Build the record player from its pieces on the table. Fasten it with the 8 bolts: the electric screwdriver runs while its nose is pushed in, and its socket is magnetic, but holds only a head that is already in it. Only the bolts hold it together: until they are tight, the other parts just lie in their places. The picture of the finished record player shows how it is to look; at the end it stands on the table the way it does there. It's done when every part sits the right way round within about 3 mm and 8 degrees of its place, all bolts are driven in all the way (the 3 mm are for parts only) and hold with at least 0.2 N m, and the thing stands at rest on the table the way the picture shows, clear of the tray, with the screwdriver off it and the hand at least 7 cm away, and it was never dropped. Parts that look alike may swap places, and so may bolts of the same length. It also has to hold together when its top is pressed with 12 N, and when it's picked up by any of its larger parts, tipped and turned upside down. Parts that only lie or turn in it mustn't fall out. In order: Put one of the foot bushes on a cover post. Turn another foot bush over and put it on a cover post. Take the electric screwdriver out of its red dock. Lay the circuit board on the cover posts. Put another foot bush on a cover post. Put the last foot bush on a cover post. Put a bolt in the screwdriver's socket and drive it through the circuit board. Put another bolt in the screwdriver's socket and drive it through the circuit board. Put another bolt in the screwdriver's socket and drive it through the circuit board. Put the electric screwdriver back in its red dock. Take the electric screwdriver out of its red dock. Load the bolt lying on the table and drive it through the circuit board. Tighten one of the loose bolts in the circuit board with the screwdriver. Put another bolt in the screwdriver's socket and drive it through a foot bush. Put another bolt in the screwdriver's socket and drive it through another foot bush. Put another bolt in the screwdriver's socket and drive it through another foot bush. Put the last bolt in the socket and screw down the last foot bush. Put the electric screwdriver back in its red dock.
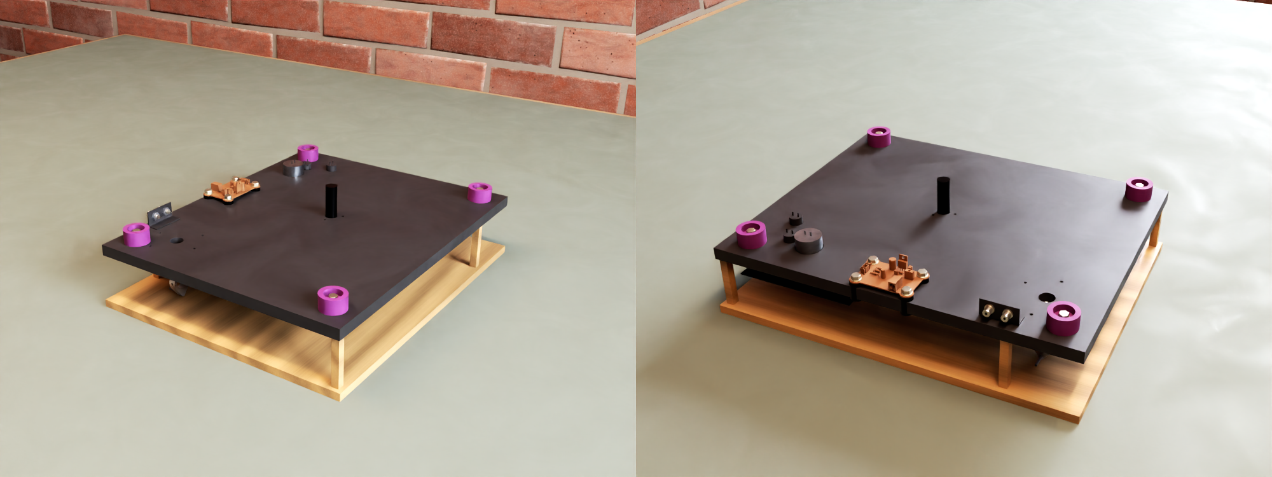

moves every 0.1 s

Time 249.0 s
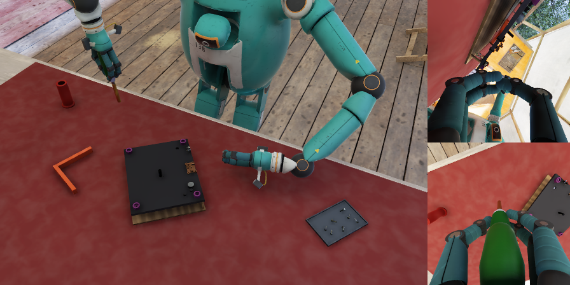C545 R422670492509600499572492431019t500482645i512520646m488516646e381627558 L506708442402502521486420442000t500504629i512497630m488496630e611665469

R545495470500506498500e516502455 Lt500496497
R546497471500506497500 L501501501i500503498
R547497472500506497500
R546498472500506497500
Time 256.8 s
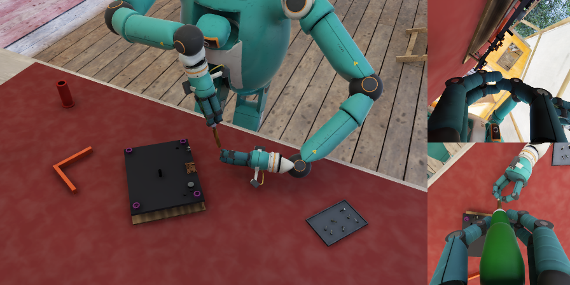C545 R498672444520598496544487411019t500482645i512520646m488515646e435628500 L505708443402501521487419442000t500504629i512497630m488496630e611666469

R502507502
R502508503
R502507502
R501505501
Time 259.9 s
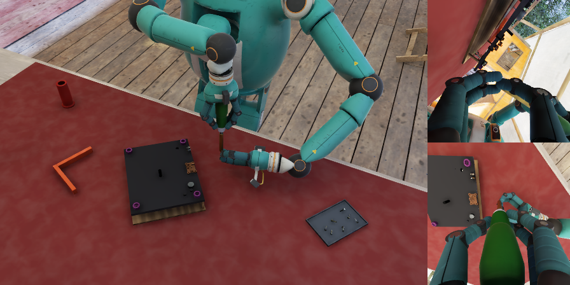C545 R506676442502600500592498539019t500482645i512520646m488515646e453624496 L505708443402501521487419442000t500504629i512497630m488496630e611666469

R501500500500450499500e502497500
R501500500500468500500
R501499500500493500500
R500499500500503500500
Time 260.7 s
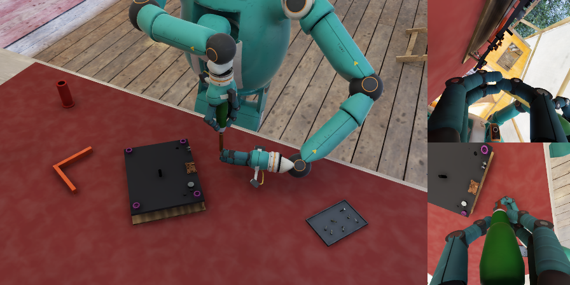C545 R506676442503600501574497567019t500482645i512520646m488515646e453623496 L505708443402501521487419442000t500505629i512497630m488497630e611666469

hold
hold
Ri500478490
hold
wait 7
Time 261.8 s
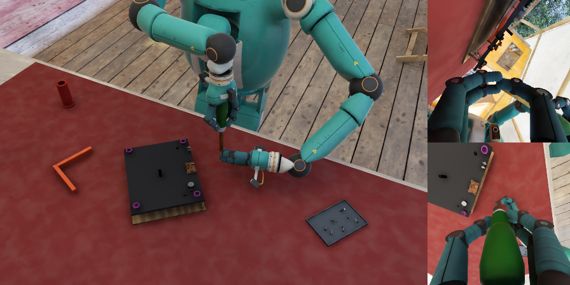C545 R506676442503600501574498567019t500482645i512520646m488515646e453623496 L505708443402501521487419442000t500505629i512497630m488497630e611666469

hold
hold
hold
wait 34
Lt500497498i500502499m500503499
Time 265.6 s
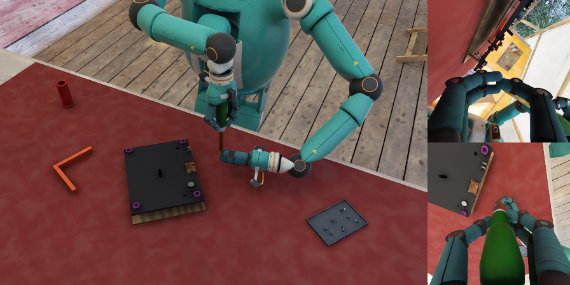C545 R506675442503600501574497567019t500482645i512520646m488515646e453623496 L505708443402501521487419442000t500505629i512497630m488497630e611666469

Lt500501499i500498500m500498499
Lt500506500i500493500m500493500
Lt500508501i500491501m500491501
Lt500507501i500493501
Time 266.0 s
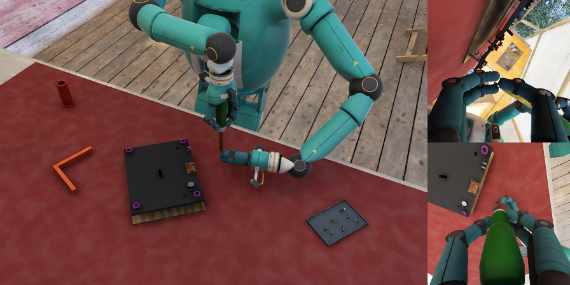C545 R506675442503600501574497567019t500482645i512520646m488515646e453623496 L505708443402501521487419442000t500509629i512492630m488492630e611666469

hold
hold
hold
L501500500
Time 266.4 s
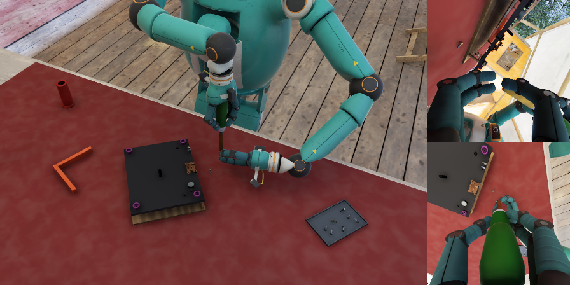C545 R506675442503600501574497567019t500482645i512520646m488515646e453623496 L505708443402501521487419442008t500513629i512488631m488488631e611666469

L503500500
R500496500 L506500499
R500490500 L509499498
R496486499 L515499496501500498500
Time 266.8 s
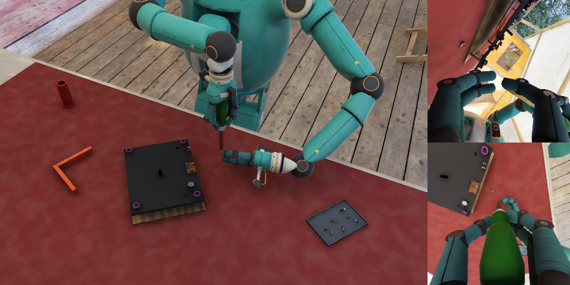C545 R506674442503600501574498567019t500482645i512520646m488515646e453622496 L508708442402501521487419442008t500513629i512488631m488488631e612665470

R487487495 L524501492502500494500
R477494490 L532503486503500486500
R468503486499501501500 L539506480505499477500
R463510484 L543508476506498472500
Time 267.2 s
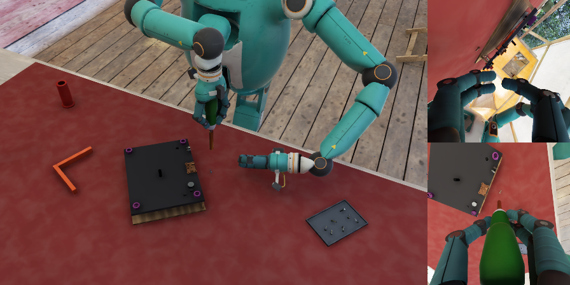C545 R497671438502600500574498567018t500482645i512520646m488515646e449621497 L521710436404520520471427438008t500513629i512488631m488488631e619653468

R463515483 L544508474506496469500
R469517486499500500500 L543507473505494468500
R478517490499500501500 L543508474504493469500
R488516493 L542509474504492469500e494465491
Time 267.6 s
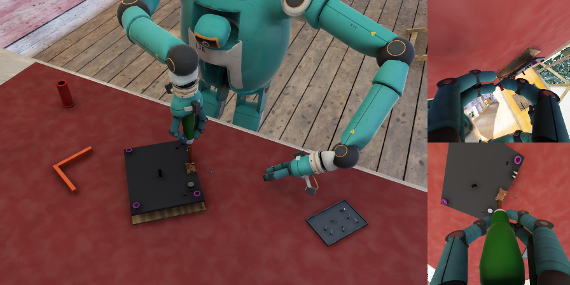C545 R483679432502600499575499567018t500482645i512520646m488515646e445625497 L541714425422560516448452430008t500513629i512488631m488488631e621634464

R496514497 L542508473503491468500
R499510500m500486494 L542508472502490469500
L541510473501489469500
R500500500 L541510473500488469500
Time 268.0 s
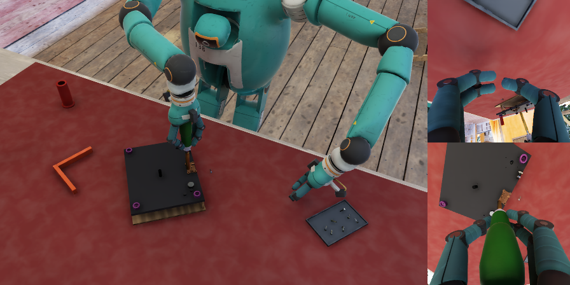C545 R482684431501600499574500567018t500482645i512520646m488515646e446627498 L561719412456589509444480420008t500513629i512488631m488488631e616624460

L542509473498488470500
L538509476497489472500
L530507481497490477500
L519505488498493485500
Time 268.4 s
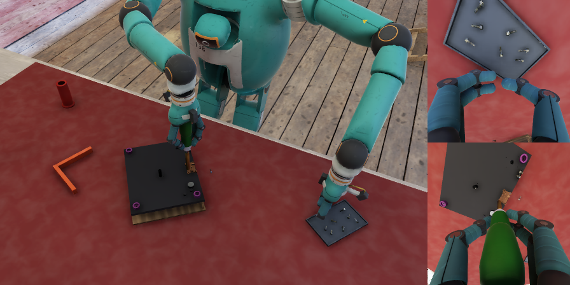C545 R482683431501600499574500567018t500482645i512520646m488515646e446627498 L578723401494600501454498411008t500513629i512488631m488488631e609621456

L508503495499497493500
hold
hold
hold
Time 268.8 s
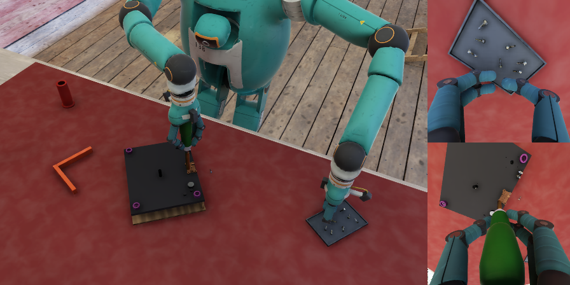C545 R482683431501600499574500567018t500482645i512520646m488515646e446627498 L580723400500600500456500410008t500513629i512488631m488488631e608622455

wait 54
Ri500477490
hold
hold
hold
hold
hold
hold
hold
hold
hold
hold
hold
Rt500522491
hold
hold
Rt500522490
hold
hold
hold
hold
hold
hold
hold
hold
hold
hold
hold
hold
hold
hold
hold
Rm500486495
hold
hold
hold
Rm500486494
hold
hold
hold
hold
hold
hold
hold
hold
hold
hold
hold
hold
hold
hold
hold
hold
hold
hold
hold
hold
hold
hold
hold
L504502498
L510506495500499500500
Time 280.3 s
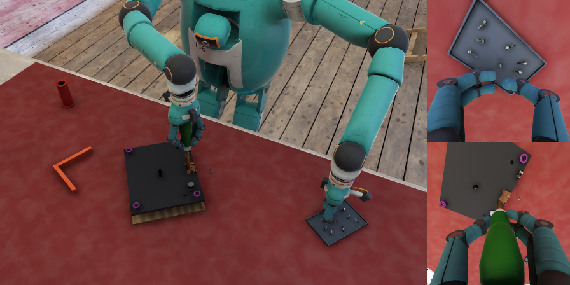C545 R482683431501600499574500567018t500482645i512520646m488515647e446627498 L581724399500600500456500410008t500513629i512488631m488488631e608622455

L515508492500498500500
L516508491500498500500
L512508494
L505507497
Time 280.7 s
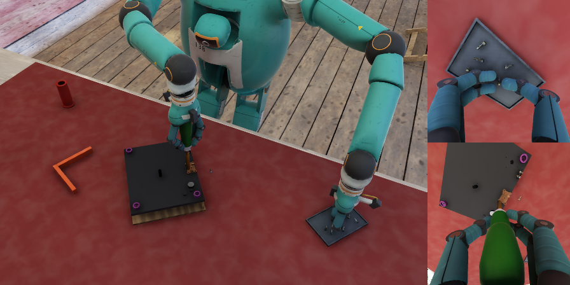C545 R482683431501600499574500567018t500482645i512520646m488515647e446627498 L587727396500600500459500409008t500513629i512488631m488488631e607626454

L501506499
L499505500
L499504500
hold
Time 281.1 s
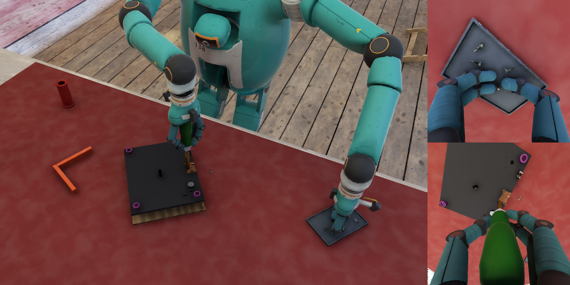C545 R482683431501600499574500567018t500482645i512520646m488515647e446627498 L587730396500600500459500409008t500513629i512488631m488488631e606628454

hold
Lt500494500i500505500m500505500
hold
Li500505500m500505500
Lt500496500i500505500m500505500
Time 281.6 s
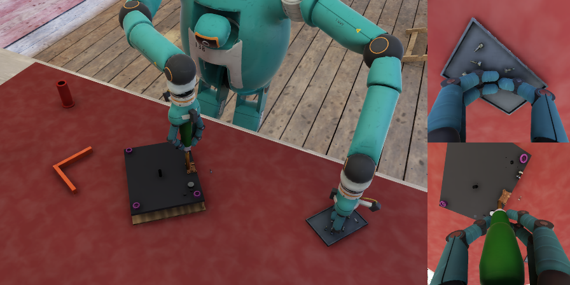C545 R482683431501600499574500567018t500482645i512520646m488515647e446627498 L587730396500600500459500409000t500508629i512493630m488492630e606628454

Lt500498499i500502499m500502499
L501499500t500495497i500504498m500504498
L501497500t500493495i500506496m500506496
L500494500i500505497m500505497
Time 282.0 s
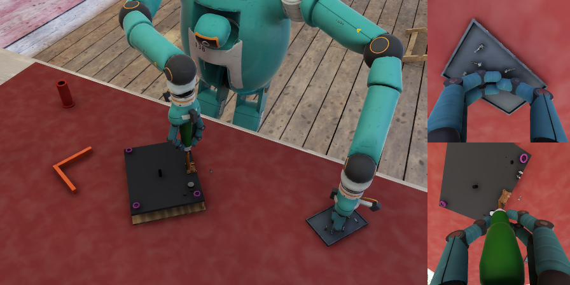C545 R482684431501600499574500567018t500482645i512520646m488515647e446627498 L587729396500600500459500409000t500505628i512496629m488495629e607627454

L499493500t500495497i500504498m500504498
Lm500505498
L500499500t500494496i500504498
Lm500506497
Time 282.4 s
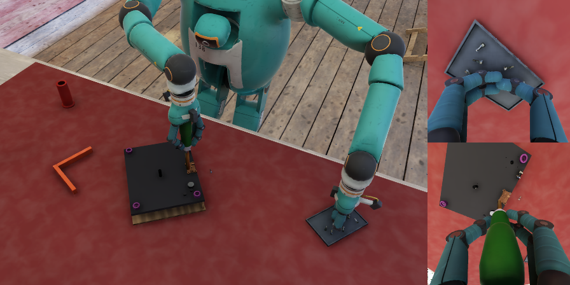C545 R482683431501600499574500567018t500482645i512520646m488515647e446627498 L587727396500600500459500409000t500504628i512497629m488495630e607626454

hold
Li500504498
hold
hold
hold
hold
Li500504498
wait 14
Ri500478490
hold
hold
hold
hold
L499499501
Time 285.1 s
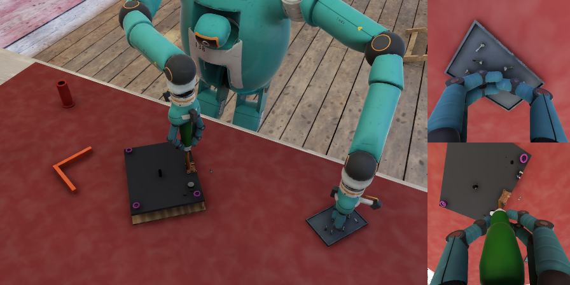C545 R482683431501600499574500567018t500482645i512520646m488515647e446627498 L587727396500600500459500409000t500504628i512497629m488496630e607626454

R500494501 L491496506501502505500e503494502
R501487501500501499500 L480493512502505512500
R508479505499507497500 L470491519503508518500
R518475510499516495500e490489501 L463490524503511522500
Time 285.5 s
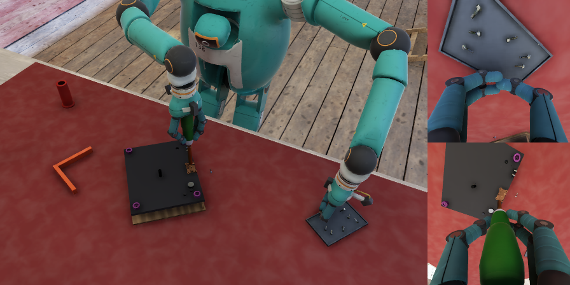C545 R484677433504600498580498561018t500482645i512520646m488515647e444625498 L576724402480598504451494413000t500504628i512497629m488496630e610624456

R527473517500527491500 L459489525502511525500
R534475521501534488500 L457489526501511526500
R531484519502532488500 L455489526500510527500
R524497515503524491500 L455489526499510527500
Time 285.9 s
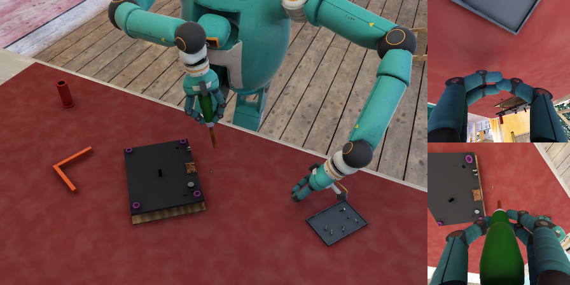C545 R498669441518598494597483519018t500482645i512520646m488515647e438624499 L556719414445583511444474422000t500504628i512497629m488496630e617626461

R513505508503513495500 L456490526498509527500
R505507502501505498500 L456490526498508527500
R501504500500501499500 L455491525497508527500
L455490525496507527500e499528504
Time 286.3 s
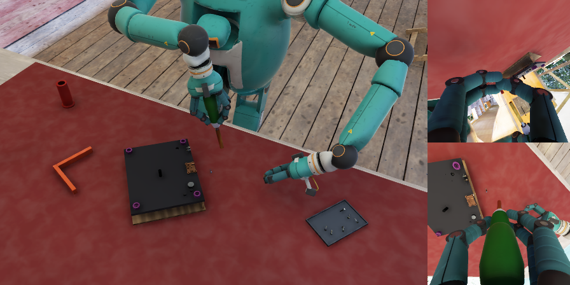C545 R500671442521598494597480512018t500482645i512520646m488515647e438627499 L536714426419556517450449430000t500504628i512497629m488496629e620635464

R499500500 L456491525496506527500
L456491526495505528500
L455494527494503527500
L455492525494502526500
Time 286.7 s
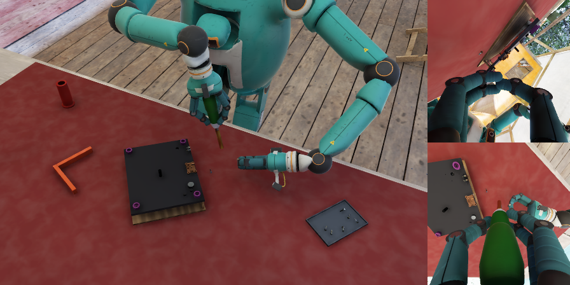C545 R500672442521598494597480512018t500482645i512520646m488515647e438627500 L516709437404520520471427438000t500504628i512497629m488496629e617652467

L461493522495502523500
L470495517496501518500e485532507
L483497509498500510500
hold
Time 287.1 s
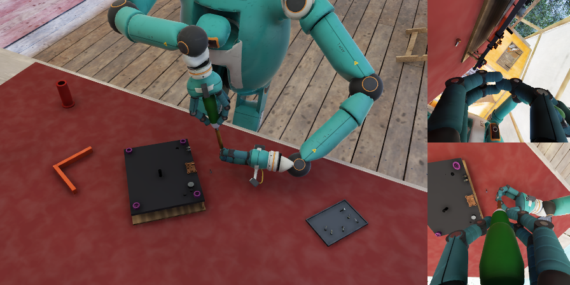C545 R500672442521598494597480512018t500482645i512520646m488515647e438627499 L505707443402500521488420442000t500504628i512497629m488496629e611666470

hold
hold
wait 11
L500500501
hold
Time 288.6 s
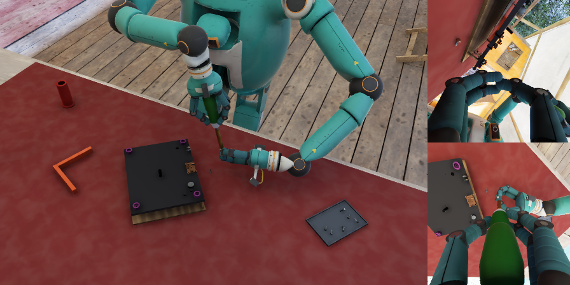C545 R500671442521598494597480512018t500482645i512520646m488515647e438627499 L505707443402500521488420442000t500504628i512497629m488496629e611666470

L500500500
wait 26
Rm500487495
hold
hold
hold
hold
hold
hold
hold
hold
hold
R500500501t500523489
R499503503
R497505505
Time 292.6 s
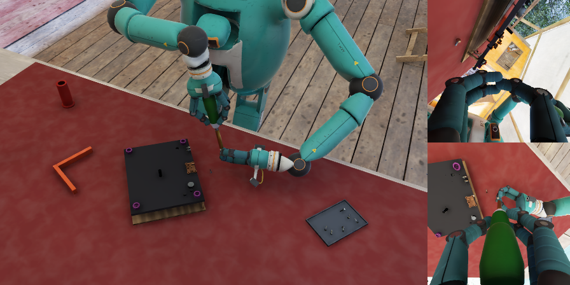C545 R500673443521598494597480512018t500482645i512520646m488515647e437627500 L505707443402500521488420442000t500504628i512497629m488496629e611666470

R497506507
R498505506
R499505503
R500503500
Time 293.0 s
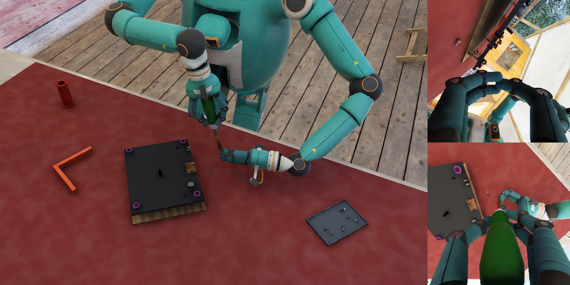C545 R499675445521598494597480512018t500482645i512520646m488515647e435630501 L505707443402500521488420442000t500504628i512497629m488496629e611666470

hold
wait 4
R500500500
hold
R500500501
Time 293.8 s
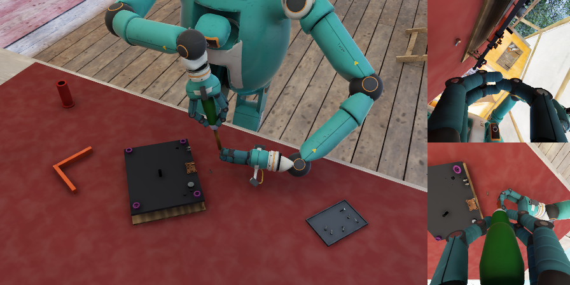C545 R499675445521598494597480512018t500482645i512520646m488515647e435630501 L505707443402500521488420442000t500504628i512497629m488496629e611666470

hold
Lt500494497
Lm500505498
Lt500495497
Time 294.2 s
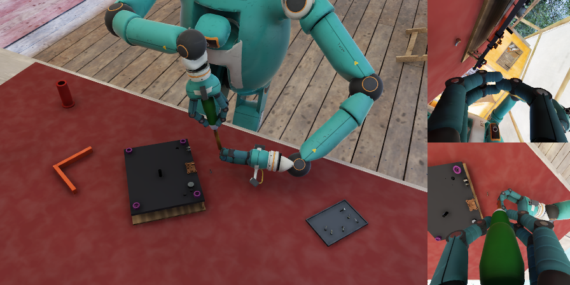C545 R499676445521598494597480512018t500482645i512520646m488515647e435630501 L505707443402500521488420442000t500504628i512497629m488496630e611666470

Lt500496497i500503498m500504498
R500500500 Lt500496498i500503499
Re499497500
hold
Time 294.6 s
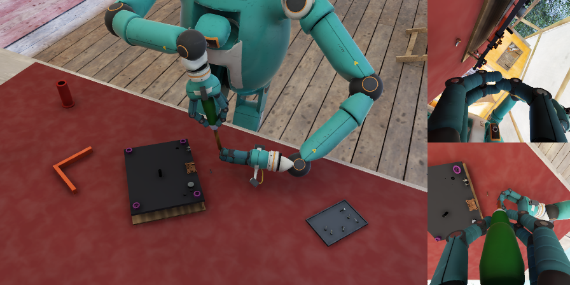C545 R499676445521598494597480512018t500482645i512520646m488515647e435629501 L505707443402500521487420442000t500504629i512497630m488496630e611666470

L500499500t500497498i500503499m500503499
Lt500498498i500502499
R500500500
hold
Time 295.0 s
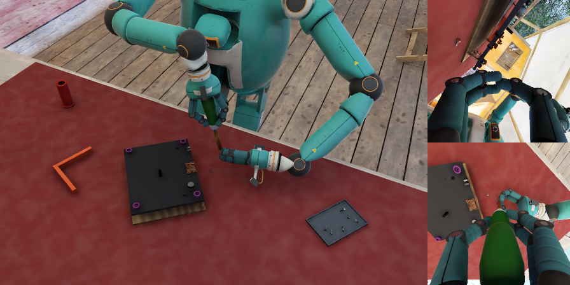C545 R499676445521598494597480512018t500482645i512520646m488515647e434629501 L505707443402500521488420442000t500504629i512497630m488496630e612666470

Lt500497498
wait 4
R501500500
hold
R502500500
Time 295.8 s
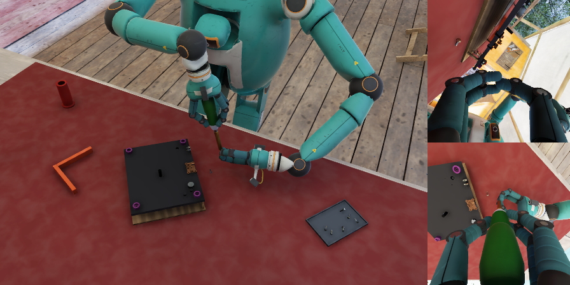C545 R499676445521598494597480512018t500482645i512520646m488515647e435629500 L505707443402500521488420442000t500504629i512497630m488496630e611666470

R505499499501500504500
R509499497503501508500
R511498497504504510500
R511499497504508510500
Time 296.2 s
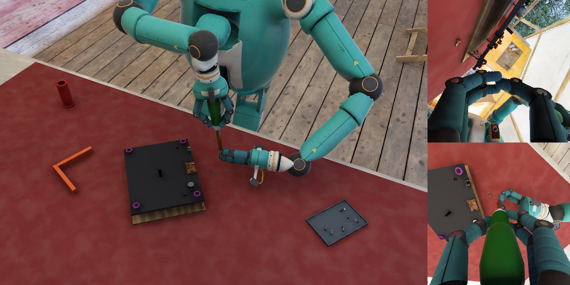C545 R502675444511599497599489508018t500482645i512520646m488515647e443626498 L505707443402500521488420442000t500504629i512497630m488496630e612666470

R509499497504520508500 Lm500502499
R507500499504533507500
R504499500502542505500
R501499500501547503500e505497499
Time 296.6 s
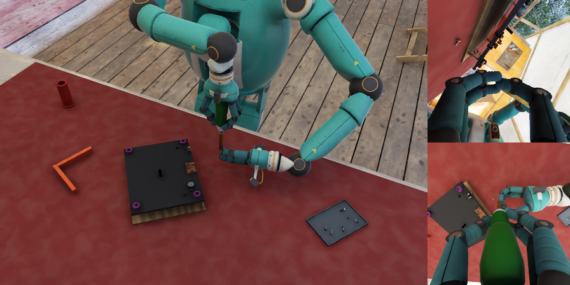C545 R505675443500600501593501464018t500482645i512520646m488515647e454623496 L505707443402500521488420442000t500504629i512497630m488496630e611666470

R499499501500549501500 Lt500498498
R499499501500550501500
R500499501500550501500
R500500502500550501500e500500501 Lt500497498i500503498m500503498
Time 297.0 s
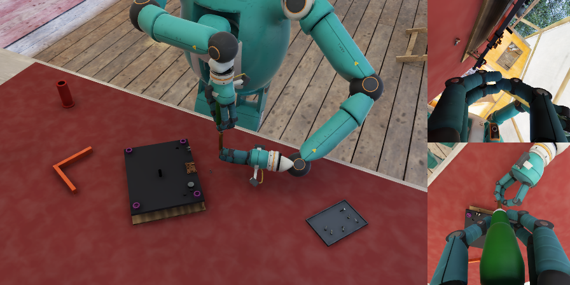C545 R505675443499600502542502409018t500482645i512520646m488515647e454624496 L505707443402500521488420442000t500504629i512497630m488496630e612666469

R500500502500550501500
R500500501500549501500
R501501501500530500500 Lt500496498
R501500500500505500500
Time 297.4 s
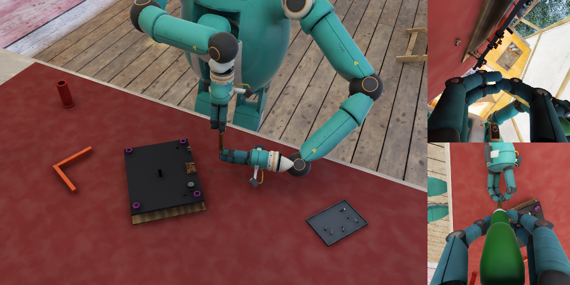C545 R505676444499600503480503402018t500482645i512520646m488515647e454624496 L505707443402500521487420442000t500504629i512497630m488496630e611666470

R500498500500496500500
R500497500 Lt500498498i500502499
R500497500
hold
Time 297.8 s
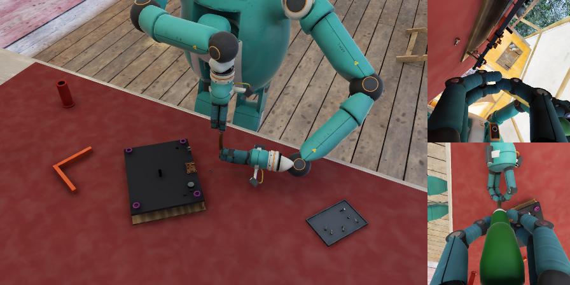C545 R505675444499600503483503401018t500482645i512520646m488515647e454624496 L505707443402500521488420442000t500504629i512497630m488496630e612666470

Lt500496497i500503498
Lm500504498
hold
hold
Lm500503498
